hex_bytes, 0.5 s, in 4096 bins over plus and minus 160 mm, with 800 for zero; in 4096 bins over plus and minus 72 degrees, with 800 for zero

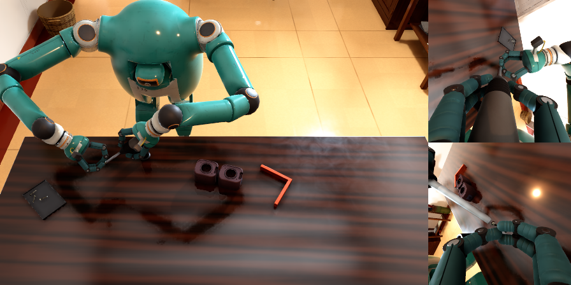R -381 1044 760, 70 71 -8, -61 54 -58, 0, tips 0 -5 128, 12 5 130, -12 4 130. L -284 938 745, -69 72 6, -66 -66 35, 24, tips 0 21 145, 12 -20 146, -12 -22 146. Base. Camera 1935, 1 77 64, 100 -1 0

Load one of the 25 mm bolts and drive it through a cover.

8247D2802800800800FFF8008008008008008008008008008028048018017F7789ED4800800800800800800800800800800800800
